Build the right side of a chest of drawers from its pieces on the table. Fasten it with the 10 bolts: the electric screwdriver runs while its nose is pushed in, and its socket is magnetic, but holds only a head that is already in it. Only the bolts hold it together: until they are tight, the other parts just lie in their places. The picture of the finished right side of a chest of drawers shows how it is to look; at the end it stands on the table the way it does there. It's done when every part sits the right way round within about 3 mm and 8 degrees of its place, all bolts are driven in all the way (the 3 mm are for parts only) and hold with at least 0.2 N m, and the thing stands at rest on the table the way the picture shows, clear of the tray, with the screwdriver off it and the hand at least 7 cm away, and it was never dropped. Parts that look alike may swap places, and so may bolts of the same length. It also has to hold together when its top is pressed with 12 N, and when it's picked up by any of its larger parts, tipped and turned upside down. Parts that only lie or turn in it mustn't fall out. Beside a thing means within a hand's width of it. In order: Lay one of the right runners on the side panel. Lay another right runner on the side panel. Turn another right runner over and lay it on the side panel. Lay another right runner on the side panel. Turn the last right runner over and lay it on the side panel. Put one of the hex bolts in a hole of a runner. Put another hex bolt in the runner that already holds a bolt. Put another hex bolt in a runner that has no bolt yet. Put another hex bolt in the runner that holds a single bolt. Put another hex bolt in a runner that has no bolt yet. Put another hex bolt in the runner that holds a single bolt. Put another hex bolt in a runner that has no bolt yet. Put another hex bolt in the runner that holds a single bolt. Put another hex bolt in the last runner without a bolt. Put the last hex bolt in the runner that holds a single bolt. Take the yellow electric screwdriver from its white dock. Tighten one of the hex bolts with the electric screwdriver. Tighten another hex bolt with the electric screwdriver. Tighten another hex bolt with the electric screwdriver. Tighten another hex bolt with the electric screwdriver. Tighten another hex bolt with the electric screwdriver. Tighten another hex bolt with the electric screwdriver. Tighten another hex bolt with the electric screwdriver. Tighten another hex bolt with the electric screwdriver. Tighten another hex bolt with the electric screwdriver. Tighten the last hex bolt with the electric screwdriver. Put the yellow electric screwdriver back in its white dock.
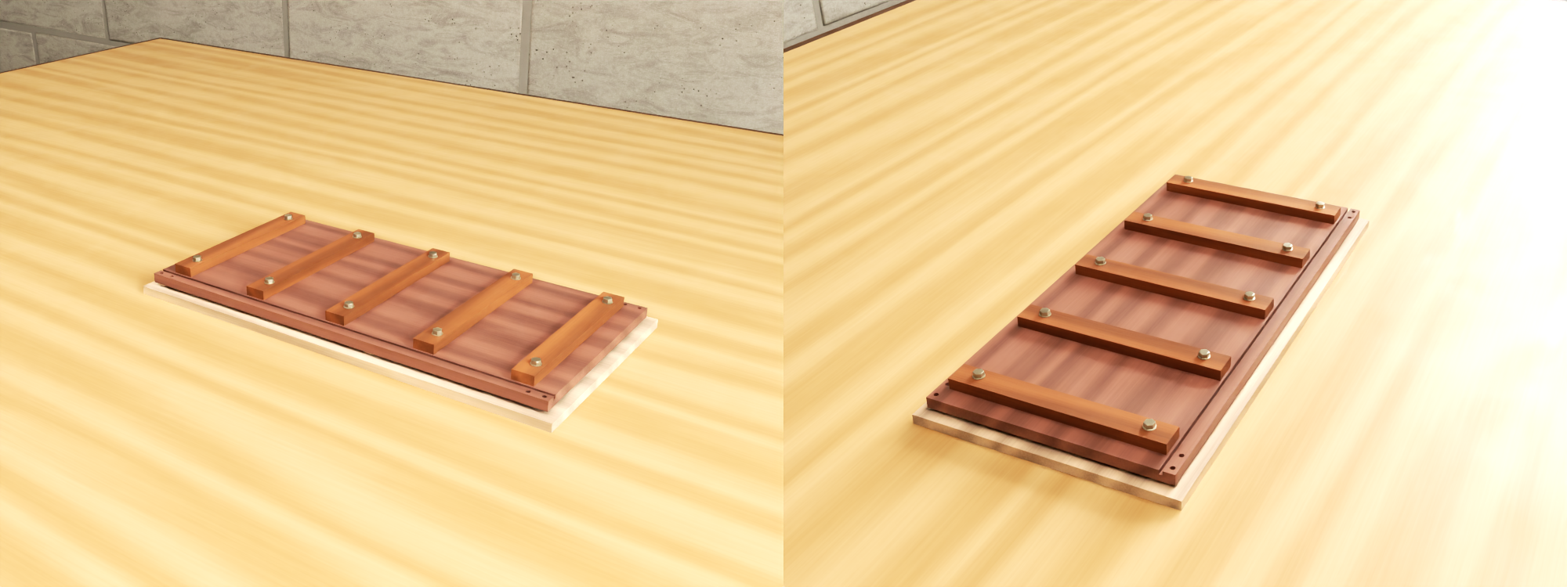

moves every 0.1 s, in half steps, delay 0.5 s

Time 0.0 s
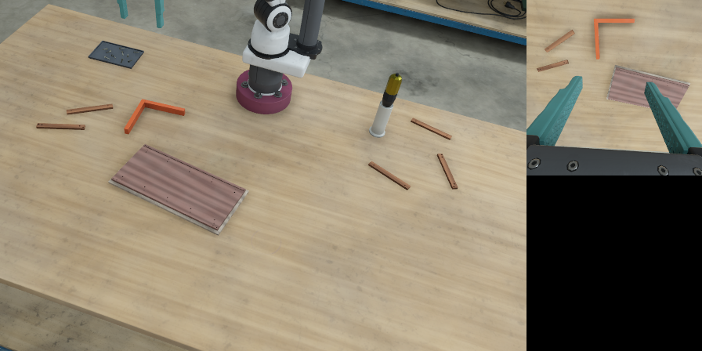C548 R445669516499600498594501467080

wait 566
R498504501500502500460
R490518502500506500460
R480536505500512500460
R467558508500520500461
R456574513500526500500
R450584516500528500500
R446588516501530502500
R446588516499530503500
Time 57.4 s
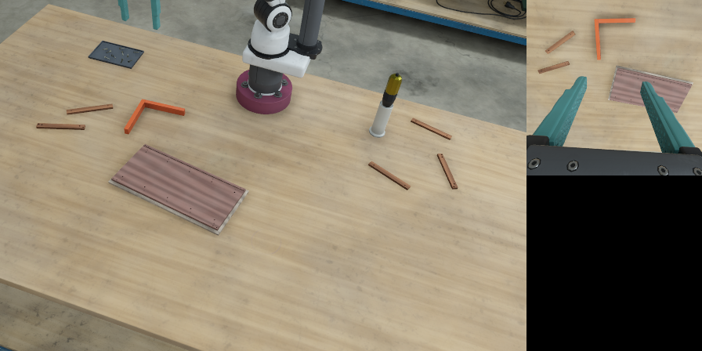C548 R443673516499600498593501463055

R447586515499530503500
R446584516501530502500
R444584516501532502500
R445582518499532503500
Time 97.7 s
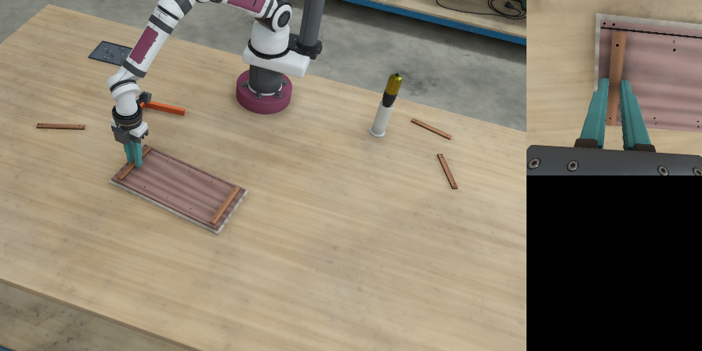C548 R439750477498600499588501453014

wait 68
R500500500
R500498500500500500516
hold
hold
hold
R498490501500504500500
R495474502498508501500
R479462516496518502500
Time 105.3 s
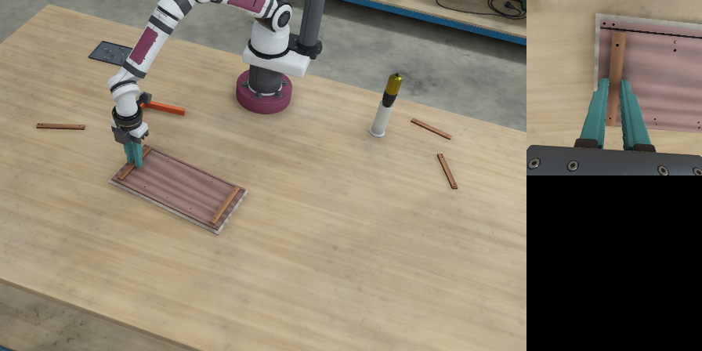C548 R439750477498600499588501453025

R454458534493534503500
R433462550490546507500
R421468559491552509500
R417478564491556510500
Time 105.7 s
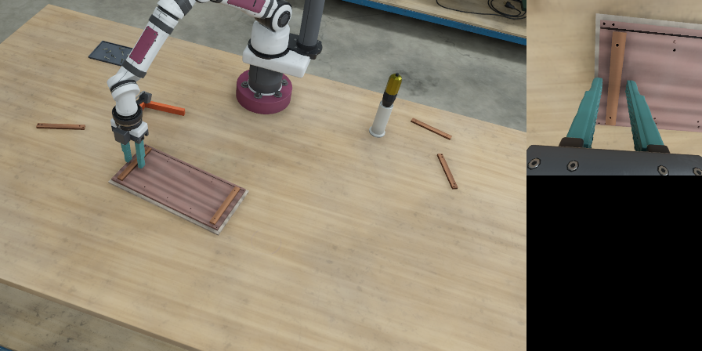C548 R438747477498600499587501451030

R415488564492558512500
R416500566493558514500
R415516569496558515500
R418528565496558515500
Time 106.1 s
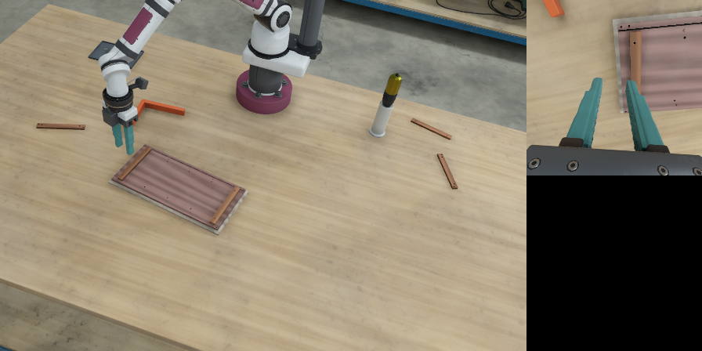C548 R428740485493600494572501431030

R423536563498556514500
R441540548499544512500
R464542527500526509500
R483534512
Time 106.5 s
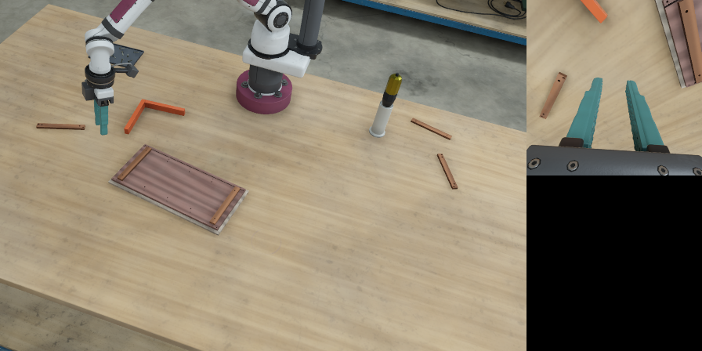C548 R410738500483598493538500408030

R495518502
R500504500501500502500
hold
hold
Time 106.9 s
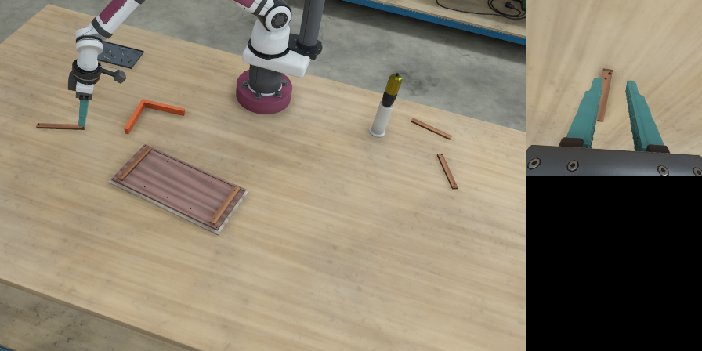C548 R396747512473596499503500400030

hold
hold
hold
hold
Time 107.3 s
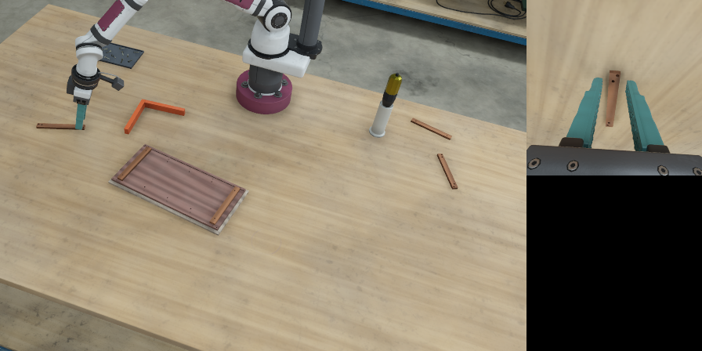C548 R396749512472596500502501400030

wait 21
R500502500
R500510500
R500518500
R500520500
R500516500
hold
hold
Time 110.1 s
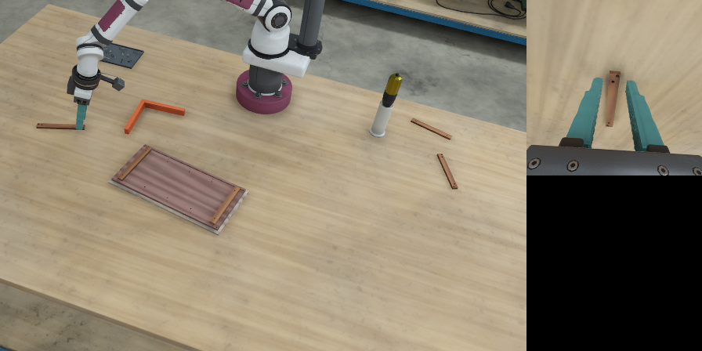C548 R396750512472596500502501400030

R500500500500500500497
hold
hold
R502500499500500500497
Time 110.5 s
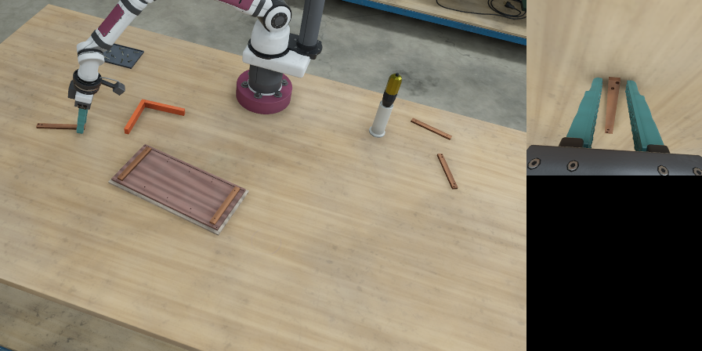C548 R396753512472596500502501400030

hold
R500500500500500500497
hold
R500500500500500500497
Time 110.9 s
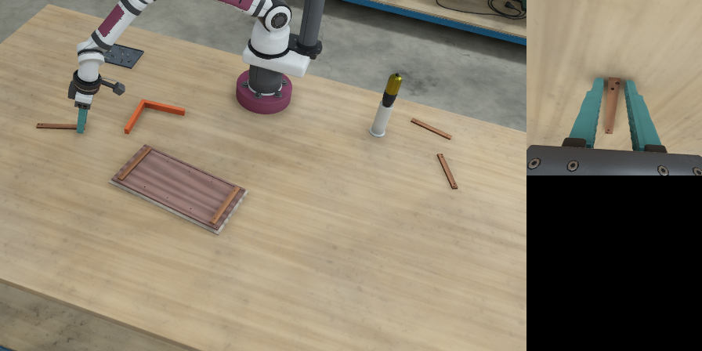C548 R396753512472596500502501400027

R500500500
R500500500500500500497
hold
R500500500500500500497
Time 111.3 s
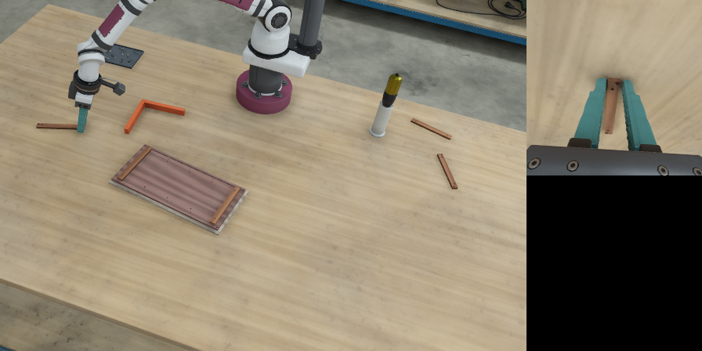C548 R396753512472596500502501400021

hold
hold
hold
hold
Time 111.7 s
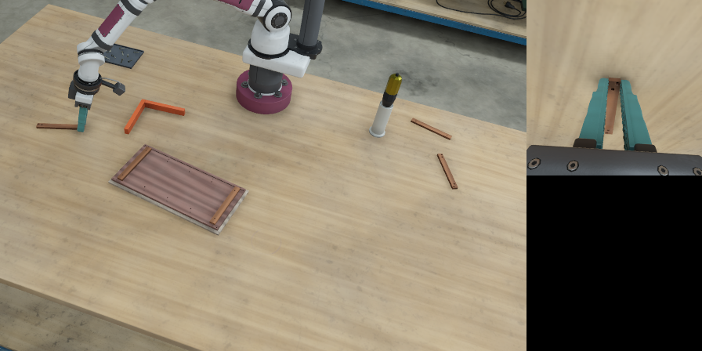C548 R396753512472596500502501400015

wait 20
R500484500
R500462500
R513440501500500491500
R534426498501502478500
R559428495503504462500
R581440490503508448500
R594452489502508440500
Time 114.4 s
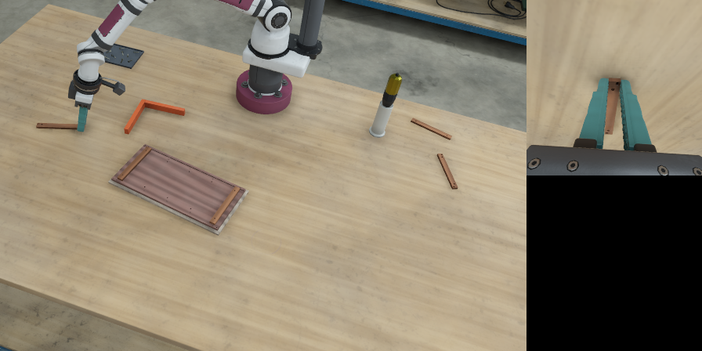C548 R396751512472596500502501400015

R598456489500508436500
R598458489497508435500
R597460487497508435500
R595462488497508435500
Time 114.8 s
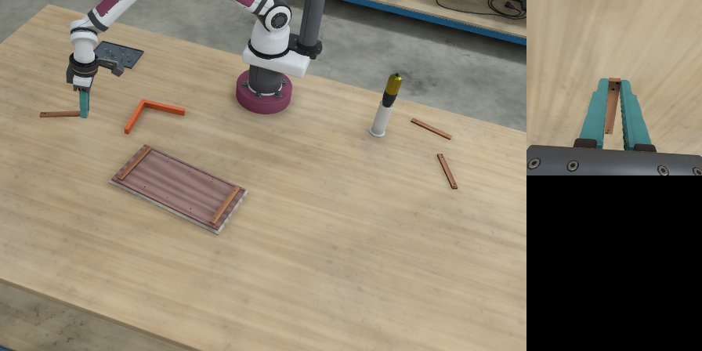C548 R407735512495600502499502400015

R597464487497510435500
R601472486496510436500
R605482486495510434500
R611490488493508435500
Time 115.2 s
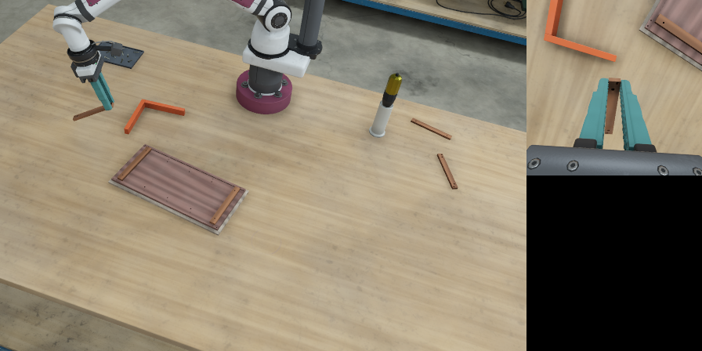C548 R425728509532595500495502400015

R612496487494508437500
R614500486492510438500
R614506486492510438500
R605510486490510439500
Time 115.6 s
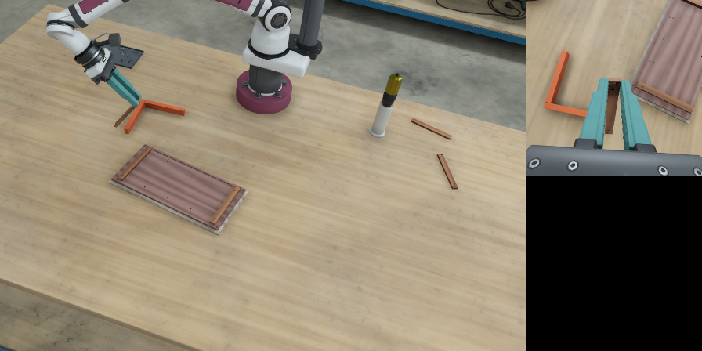C548 R446721506568573494489503401015

R593514487489508441500
R556520493491504449500
R513524499493502464500
R478524505497502484500
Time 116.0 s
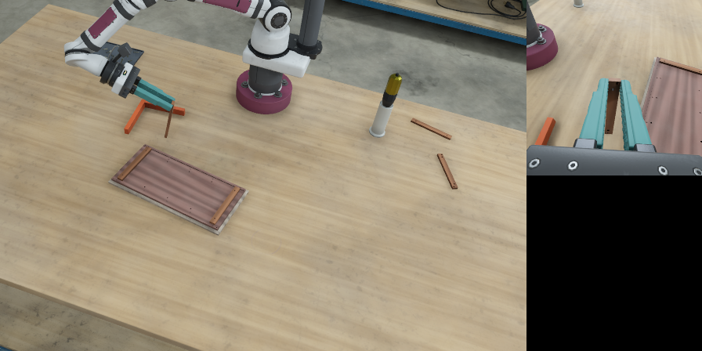C548 R473721503594532485483503401015

R463520506502502504500
R458518508505500520500
R456518509506500532500
R456518509508500542500
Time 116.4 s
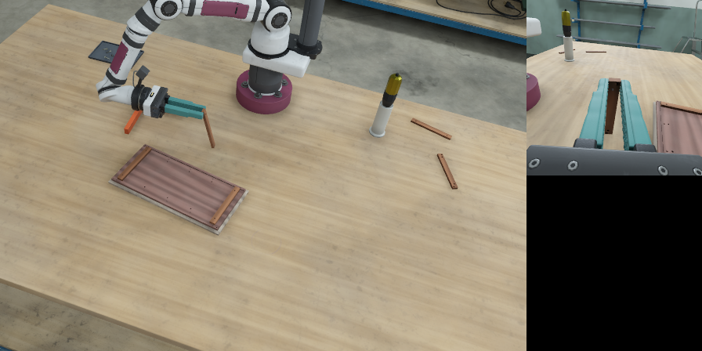C548 R485724501598499481481503402015

R456522509512500552500
R456526509513500558500
R456526509514502560500
R458528508512500560500
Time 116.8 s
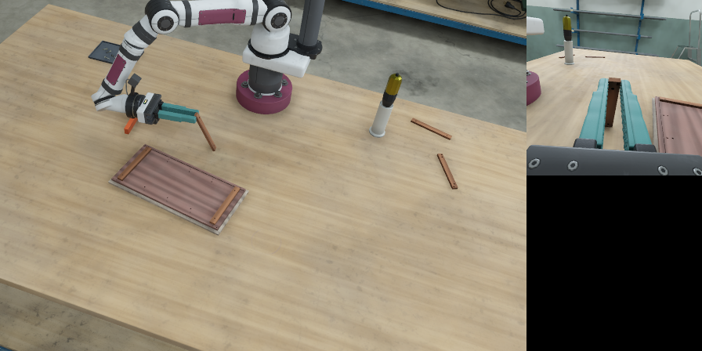C548 R478728502598504480480503402015

R460532509512500560500
R464536507512500560500
R466536507514500561500
R471538504514498561500
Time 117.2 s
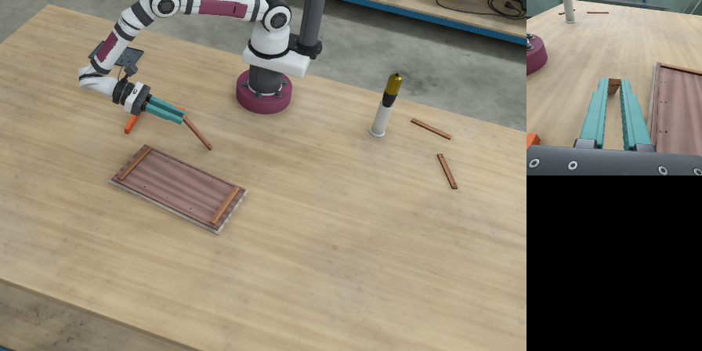C548 R468733504590540482479503402015

R477538504513498562500
R484538503513500558500
R487534501510500552500
R492530501510498546500
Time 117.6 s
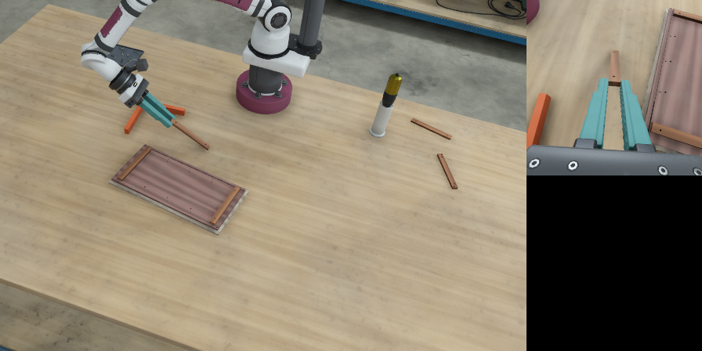C548 R460740506565575487477503403015

R494524501508498538500
R496520500507500530500
R498518501505500526500
R500512500504500518500
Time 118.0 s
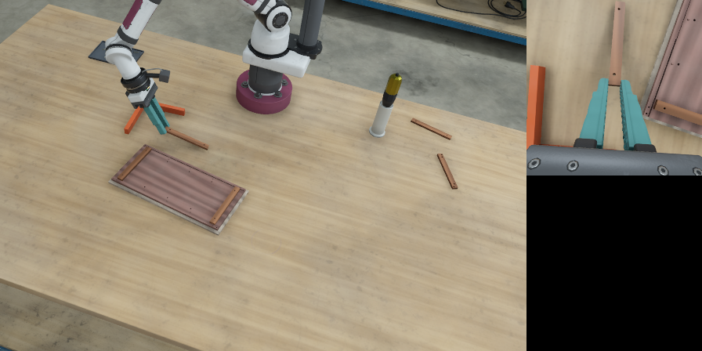C548 R455748507529596496476503403015

hold
hold
hold
hold
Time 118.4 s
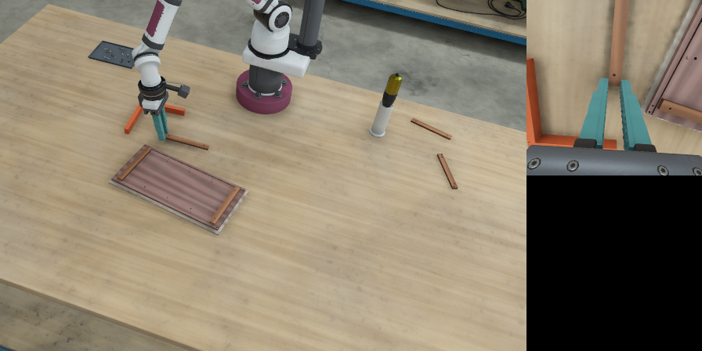C548 R454753507504600501476502403015

hold
hold
hold
hold
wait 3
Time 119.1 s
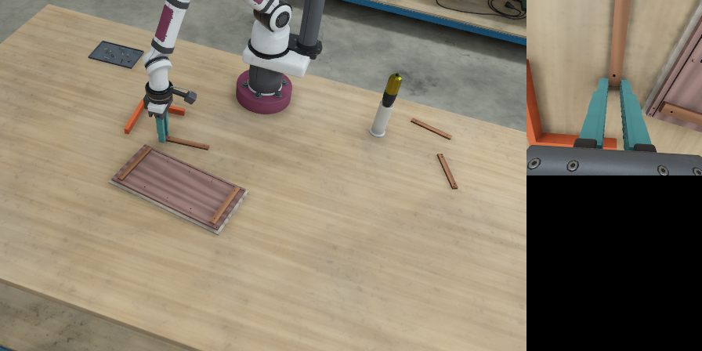C548 R454753507498600502476502403015

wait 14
R500500500500500500515
hold
hold
hold
hold
hold
hold
R510492498
R527484497
R553486492
